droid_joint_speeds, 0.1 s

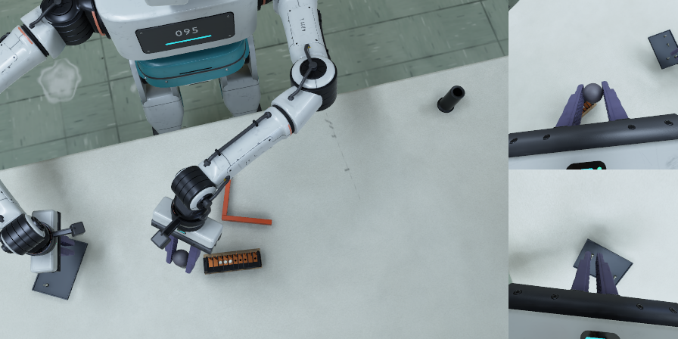R joints 90 61 -93 89 90 -89 125, 483 -392 92, -3 -3 -100, 99 -13 -3, 11. L joints 105 -1 -95 62 95 -68 26, 593 -116 230, 34 -28 -90, -63 -78 0, 35. Torso joints 304. Base. Camera 727 7 1278, -27 7 -96, 22 97 1

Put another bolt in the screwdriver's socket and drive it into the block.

[-0.09, 0.15, -0.17, 0.15, -0.57, -0.03, 0.26, 0.91, 0.01, -0.01, 0.01, -0.03, 0.02, -0.02, -0.02, 0.80, -0.013, 0.000, 0.000, 0.00]
